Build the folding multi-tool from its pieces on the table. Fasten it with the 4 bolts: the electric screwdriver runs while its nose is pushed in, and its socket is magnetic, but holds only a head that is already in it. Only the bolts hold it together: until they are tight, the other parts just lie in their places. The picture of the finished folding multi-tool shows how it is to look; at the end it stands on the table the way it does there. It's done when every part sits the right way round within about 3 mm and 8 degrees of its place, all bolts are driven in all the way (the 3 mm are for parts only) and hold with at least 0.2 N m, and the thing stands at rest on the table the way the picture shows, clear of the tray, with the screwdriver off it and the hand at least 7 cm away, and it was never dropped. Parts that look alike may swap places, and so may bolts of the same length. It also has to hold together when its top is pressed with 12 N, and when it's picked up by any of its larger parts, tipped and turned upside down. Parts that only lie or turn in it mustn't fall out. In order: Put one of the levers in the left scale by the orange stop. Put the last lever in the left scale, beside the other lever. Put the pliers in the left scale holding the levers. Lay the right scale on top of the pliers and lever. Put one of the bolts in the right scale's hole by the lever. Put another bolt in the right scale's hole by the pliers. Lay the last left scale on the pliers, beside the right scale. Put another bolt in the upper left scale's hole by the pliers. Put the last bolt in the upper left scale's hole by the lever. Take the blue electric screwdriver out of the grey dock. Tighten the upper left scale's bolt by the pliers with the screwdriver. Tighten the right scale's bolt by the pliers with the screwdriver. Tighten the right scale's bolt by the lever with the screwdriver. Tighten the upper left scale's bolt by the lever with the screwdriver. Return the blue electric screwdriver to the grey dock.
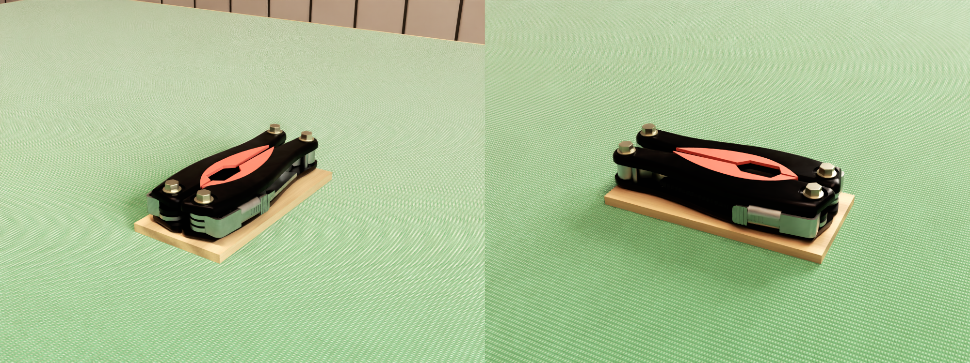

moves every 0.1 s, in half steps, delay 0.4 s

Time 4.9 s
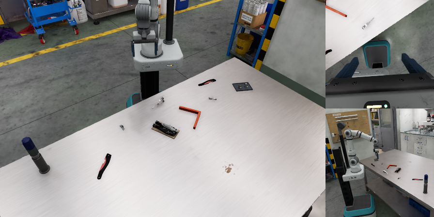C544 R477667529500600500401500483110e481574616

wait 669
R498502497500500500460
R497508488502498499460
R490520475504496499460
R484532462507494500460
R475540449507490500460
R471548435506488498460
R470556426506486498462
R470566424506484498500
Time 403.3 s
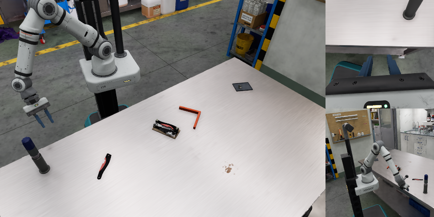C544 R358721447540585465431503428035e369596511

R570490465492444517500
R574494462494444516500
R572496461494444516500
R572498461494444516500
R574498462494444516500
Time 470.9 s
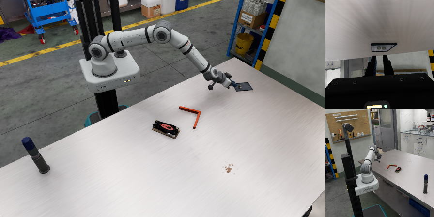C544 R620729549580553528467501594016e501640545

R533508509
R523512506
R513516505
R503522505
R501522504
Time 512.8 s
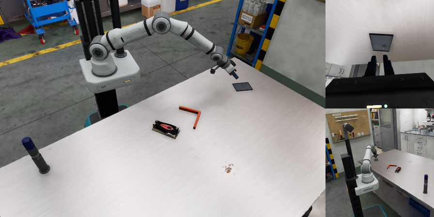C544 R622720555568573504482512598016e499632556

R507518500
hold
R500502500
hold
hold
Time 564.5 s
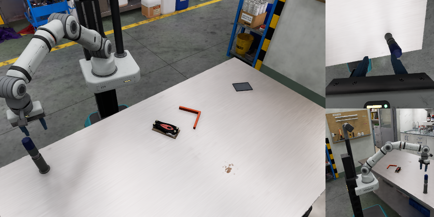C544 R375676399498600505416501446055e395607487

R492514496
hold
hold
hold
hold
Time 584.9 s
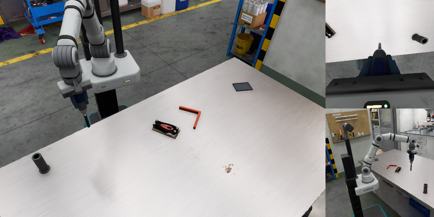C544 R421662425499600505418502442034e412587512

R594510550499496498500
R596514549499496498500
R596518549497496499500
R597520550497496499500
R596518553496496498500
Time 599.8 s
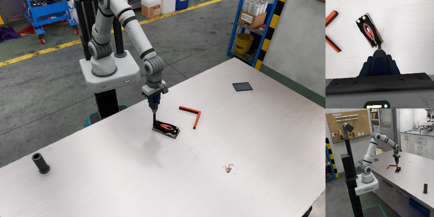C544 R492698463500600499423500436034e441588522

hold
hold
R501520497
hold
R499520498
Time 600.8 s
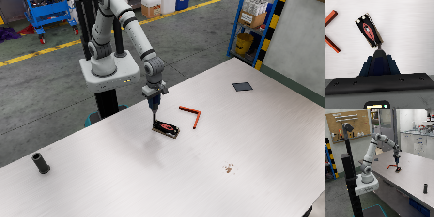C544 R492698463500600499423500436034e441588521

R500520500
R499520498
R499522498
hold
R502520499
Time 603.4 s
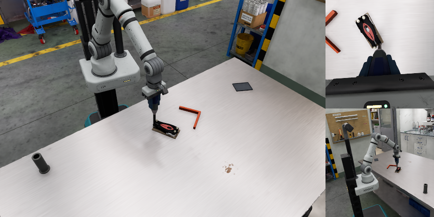C544 R492699463500600499423500436034e442588521

hold
hold
R500502500
R505408497
R509312496
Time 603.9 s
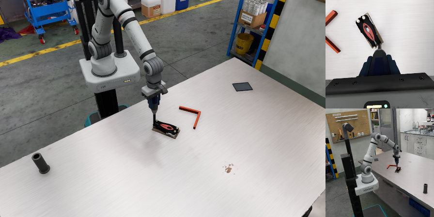C544 R492699463501600499423500436034e441588522

R509332506
R506436515501500497500
R511524517
R512540518
R507538522
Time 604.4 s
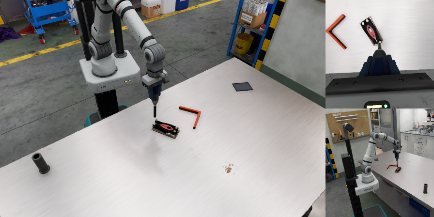C544 R493676462500600499423499436034e437585527

R507536517
R502528511
R497516507
hold
hold
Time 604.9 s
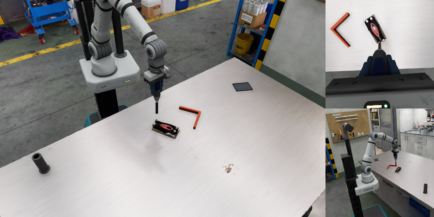C544 R495681467501600499423500436034e437583529

R500498500
hold
hold
hold
hold
hold
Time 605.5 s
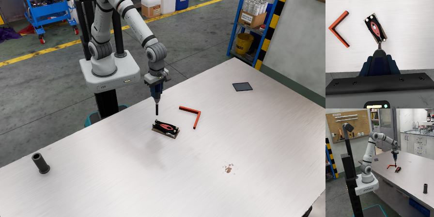C544 R495685468501600499423500436034e437584529

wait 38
R498500501
R499508503
R496518505
R494530506
R492536506
R495536503
R498528504
R499516503
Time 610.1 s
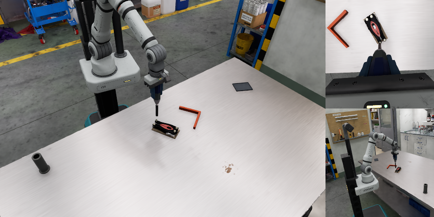C544 R495688468501600499423500436034e438584528

R501508502
R501504502
R503504501
hold
R503506501
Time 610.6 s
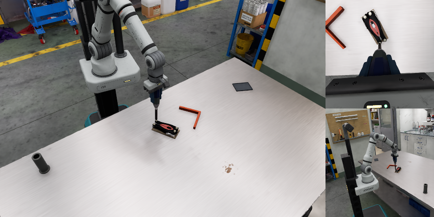C544 R494695469501600499423500436034e440585527

R501508502
R501508502
R501508502
hold
hold
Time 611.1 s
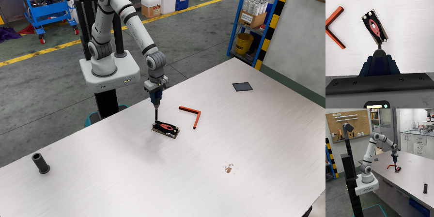C544 R495696469501600499423500436034e440586526

hold
hold
R497510507
R499506503
hold
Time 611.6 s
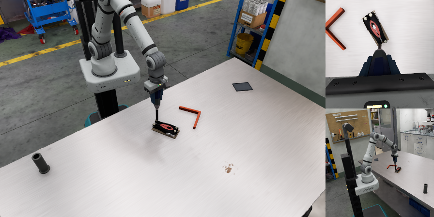C544 R495696469502600498423500436034e440586526

hold
hold
hold
hold
hold
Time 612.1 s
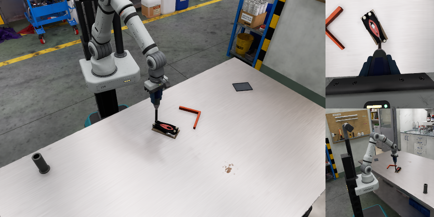C544 R494696469500600498423498436034e441586526

hold
hold
hold
hold
hold
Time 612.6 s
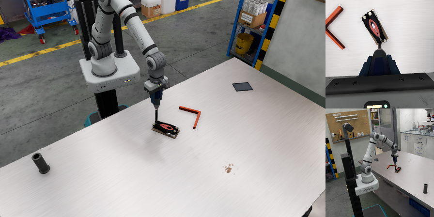C544 R495696469500600499423499436034e441586526

hold
hold
hold
hold
hold
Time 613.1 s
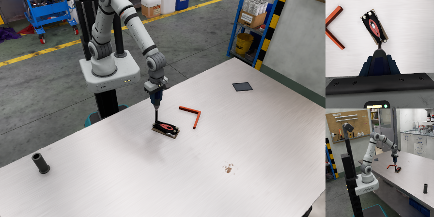C544 R495697469500600499423499436034e441586526

hold
hold
hold
hold
hold
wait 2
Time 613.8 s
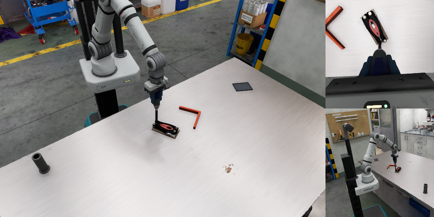C544 R495697469500600499423499436034e441586526

hold
hold
hold
hold
hold
hold
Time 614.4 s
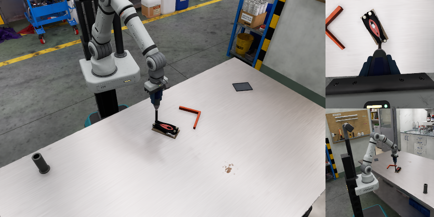C544 R495697469500600499423499436034e441586526

hold
hold
hold
hold
hold
hold
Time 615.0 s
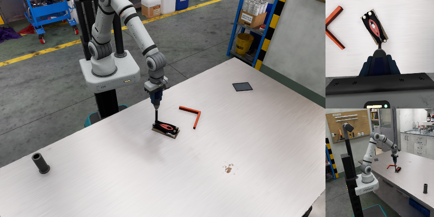C544 R495697469500600499423499436034e441586526

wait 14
R502498499
R502498496
R504496495
R506496494
R507494493
R507492493
R504492492
R502492496
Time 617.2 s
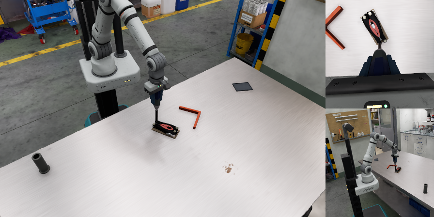C544 R495697469500600500423500436034e441586525

R501492497
hold
R499492498
hold
hold
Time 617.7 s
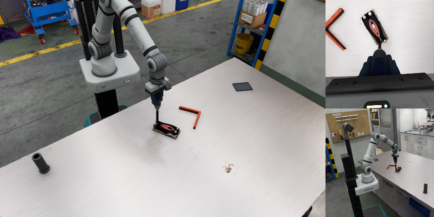C544 R496696468501600500423500436034e442587524

R498494501
hold
hold
R499494503
hold
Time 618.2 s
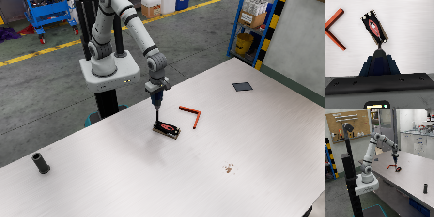C544 R496696467501600500423500436034e441587525

hold
R498496501
R498498501
R499500503
R499500503
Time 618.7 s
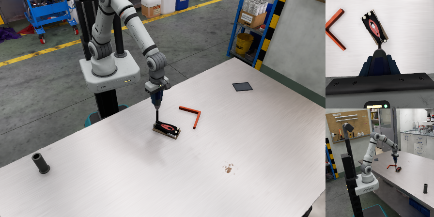C544 R495696467501600499423500436034e441586525

R499500503
R500500500
R500500500
R500500500
hold
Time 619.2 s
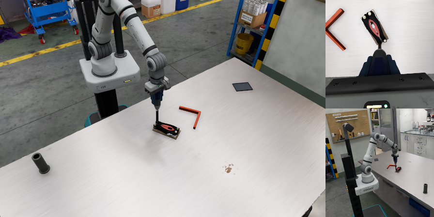C544 R495696468501600499423500436034e441587525

R499502503
hold
hold
hold
hold
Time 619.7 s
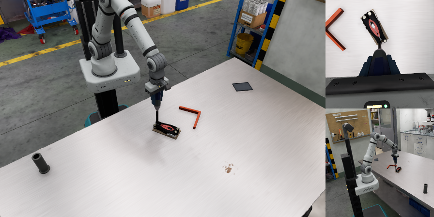C544 R495697468501600499423500436034e441587525

R500500500
R500502500
R500506500
R500512500
R500514500
R500514500
R500514500
R501518502
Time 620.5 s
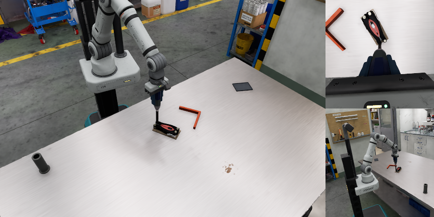C544 R495697468501600499423500436034e441587525

hold
R500520500
R500520500
R500520500
hold
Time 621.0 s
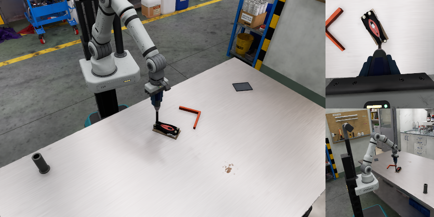C544 R495698468501600499423500436034e442587524

R500522500
hold
hold
hold
hold
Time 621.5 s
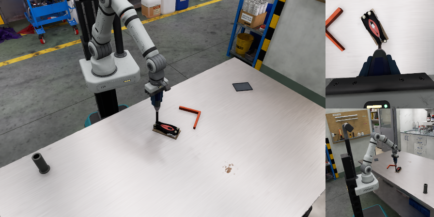C544 R495698468501600499423500436034e442587524

R501522502
hold
hold
hold
R500522500
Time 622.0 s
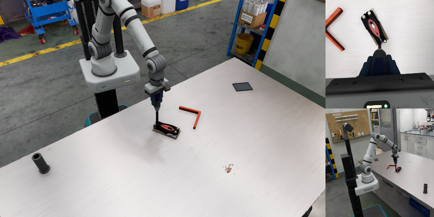C544 R495699468501600499423500436034e442587524

hold
hold
hold
hold
hold
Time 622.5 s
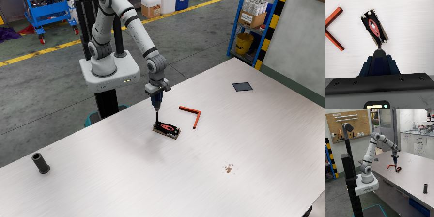C544 R495699468501600499424500435034e442587524

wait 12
R505452497
R509344492
R515314490
R514382493
R533476485498500501500
R554512476
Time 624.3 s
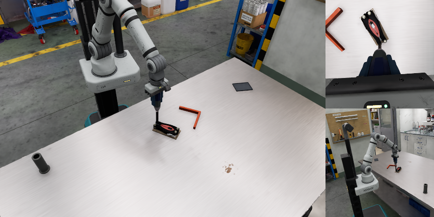C544 R495697468500600500423500436034e442587525

R569512473497500499500
R580516468498500497500
R579524463498500497500
R570528467496502498500
R550526478496502498500
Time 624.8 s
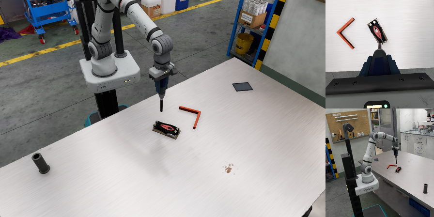C544 R501674465500600499423500436034e440585528

R534526486
R516524492
R505518497
R500508500
hold
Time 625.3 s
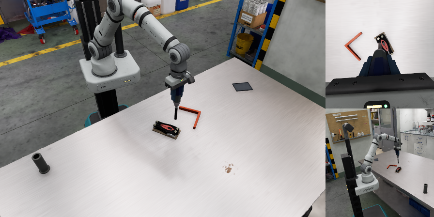C544 R520680457502600497423499436034e453595519

hold
hold
hold
hold
hold
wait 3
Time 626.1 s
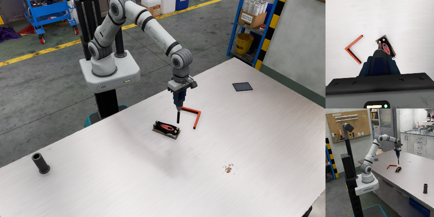C544 R522685455502600496423499437034e455597517

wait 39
R500502500
R500510500501500502500
R502522499504500502500
R503530498504500502500
R502532499504500502500
R502526499
R500516500
R498508501
R498502501
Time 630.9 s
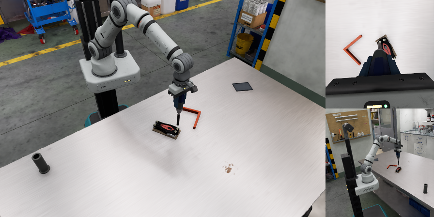C544 R523689455501600498423500436034e457599515

R498498501
hold
hold
hold
hold
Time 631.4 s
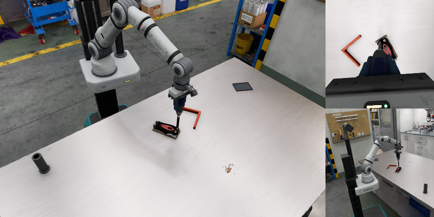C544 R523694455500600499423500436034e458601514

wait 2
R500500500
R500502500
R500504500
R498502501
R498502501
R500502500
R500504500
R500506500
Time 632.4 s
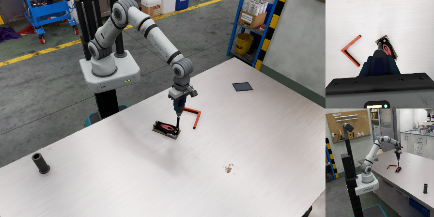C544 R523695455500600499423500436034e459601514

R500508500
R500508500
hold
R498506501
R497506502501500502500
